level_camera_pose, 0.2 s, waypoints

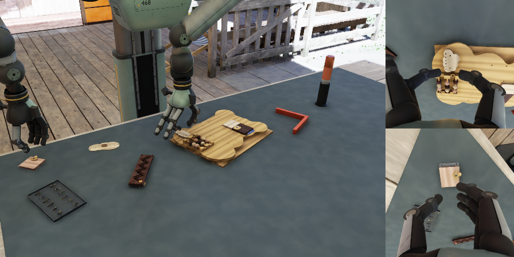R -491 559 887, 1 100 2, 29 -2 96, 28, tips 0 -24 145, 23 22 146, 0 22 146, -23 22 146. L -31 592 1038, 2 100 -8, 71 4 70, 30, tips 0 25 129, 23 -102 130, 0 -23 131, -23 -101 130. Base. Camera 644, 0 50 87, 100 0 0
R377640472501600502529498596028t500500500i500500500m500500500r500500500 L492648510502600492571504570030t500500500i500500500m500500500r500500500 B500500500

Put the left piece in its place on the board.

R377640472501600502529498596027t500499500i500499499m500501500 L492642509502600492571504570031i500499499
